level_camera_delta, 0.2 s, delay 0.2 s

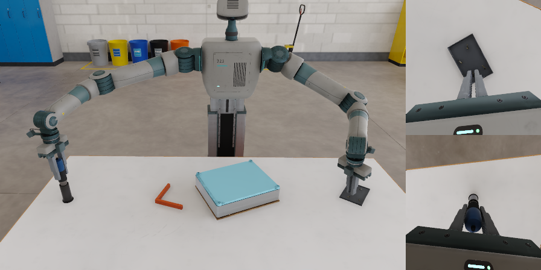R -622 753 1098, 2 100 0, 27 0 96, 37. L 666 857 1104, 18 98 11, 51 0 -86, 9. Base. Camera 896, 0 46 89, 100 1 0

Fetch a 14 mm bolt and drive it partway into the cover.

R500499500500500500463 L500504501500500500501 B500500500
